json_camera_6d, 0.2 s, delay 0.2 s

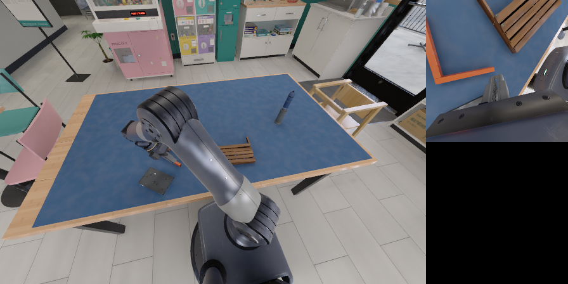R -198 90 699, 49 59 64, 82 -8 -56, 6. Base. Camera 687, 0 -60 -80
{"arm": {"position": [-0.198, 0.090, 0.699], "rotation": [0.281, -0.806, 0.521, 0.823, -0.078, -0.563], "gripper": 0.006}, "base": [0.000, 0.000, 0.000]}

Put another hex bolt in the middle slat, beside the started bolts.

{"arm": {"position": [-0.148, 0.064, 0.712], "rotation": [0.728, -0.684, 0.039, 0.499, 0.490, -0.715], "gripper": 0.005}, "base": [0.000, 0.000, 0.000]}
